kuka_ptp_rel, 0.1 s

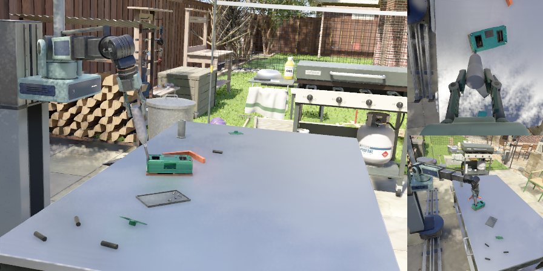R joints 45 95 119 119 16 -97 37, 576 -444 243, 18 22 -96, 97 13 21, 37. Torso joints 675. Base. Camera 1144 -2028 555, -20 95 -23, 98 21 5

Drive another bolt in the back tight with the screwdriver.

PTP_REL {A1 -1.30, A2 0.46, A3 -1.3, A4 -1.2, A5 -2.16, A6 0.33, A7 1.01}
GRIP(1.4)
